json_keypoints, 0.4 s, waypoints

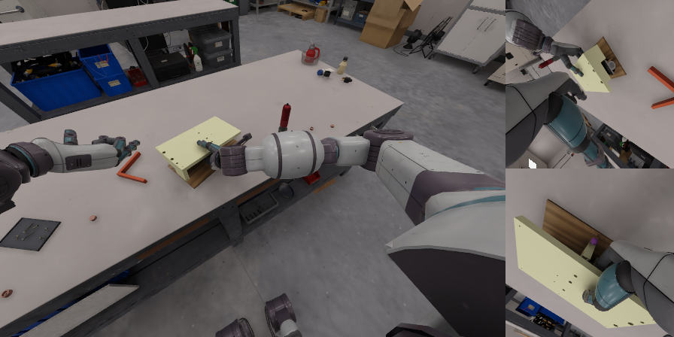R 727 -34 100, 91 42 1, 1 0 -100, 8, tips 21 45 152, 29 74 154, 6 73 154. L 698 211 260, 96 -1 -28, 15 87 47, 86, tips 22 14 152, 22 -130 153, 8 -55 93. Base. Head -24 54. Camera 211 -30 599, 54 -24 -81, -41 -91 0
{"right": {"points": [617.7, -83.9, 99.2, 726.7, -34.0, 114.0, 727.0, -34.0, 86.1], "thumb": [21.1, 45.2, 152.4], "index": [28.9, 74.4, 154.2], "middle": [5.8, 72.6, 154.3]}, "left": {"points": [582.9, 213.0, 293.3, 706.0, 257.3, 285.0, 690.5, 165.3, 235.6], "thumb": [21.5, 13.8, 151.8], "index": [21.9, -129.5, 152.8], "middle": [8.4, -54.8, 93.1]}, "base": [0.0, 0.0, 0.000], "head": [-0.418, 0.942]}

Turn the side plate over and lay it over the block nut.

{"right": {"points": [616.9, -84.0, 89.6, 725.9, -34.1, 101.2, 726.2, -34.2, 81.2], "thumb": [17.7, 63.2, 145.5], "index": [28.9, 55.3, 147.3], "middle": [6.8, 65.4, 150.6]}, "left": {"points": [582.1, 213.1, 293.5, 705.2, 257.3, 285.2, 689.7, 165.4, 236.0], "thumb": [21.0, 13.6, 152.1], "index": [21.7, -128.8, 152.7], "middle": [8.4, -54.8, 93.0]}, "base": [0.1, 0.0, 0.000], "head": [-0.404, 0.942]}
